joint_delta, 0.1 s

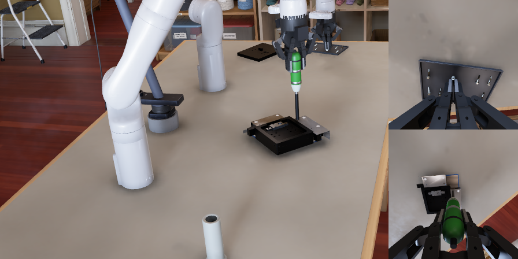R joints 28 34 -25 78 14 71 76, 440 20 226, 0 0 -100, 77 64 0, 31. L joints -56 47 -15 94 25 37 126, 409 735 29, 2 12 -99, -99 16 0, 2. Camera 810 -1582 851, -36 82 -44, 93 35 -12

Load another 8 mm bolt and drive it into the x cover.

R498503501508500490500469 L499499500501500499500498
